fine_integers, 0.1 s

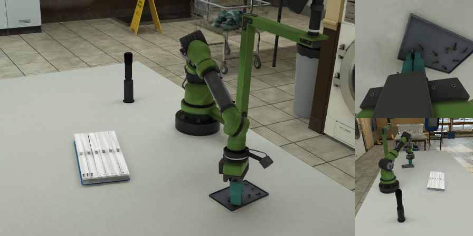R 186 498 778, -3 9 -100, -77 -63 -4, 6. Camera 950 1445 1538, -47 -79 -40, -87 50 3
18618,49827,77816,-27752,13126,975,618

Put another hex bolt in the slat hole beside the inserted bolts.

18819,49647,79017,-27968,12778,809,0
